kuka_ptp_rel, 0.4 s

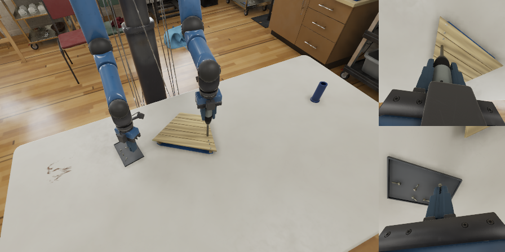R joints 1 5 73 -3 -69 48, 482 -233 43, 15 -5 -99, 74 67 8, 2. L joints -13 23 74 0 -97 0, 560 107 180, 0 0 -100, -22 -98 0, 33. Torso joints 821. Base. Camera 1102 -160 832, -61 20 -76, 38 92 -6

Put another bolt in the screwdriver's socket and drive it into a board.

R: PTP_REL {A1 -1.92, A2 -6.00, A3 6.05, A4 -2.91, A5 7.80, A6 -20.82}
R: GRIP(0.0)
L: PTP_REL {A1 -0.01, A2 0.04, A3 -0.19, A4 0.00, A5 0.13, A6 0.01}
L: GRIP(0.0)
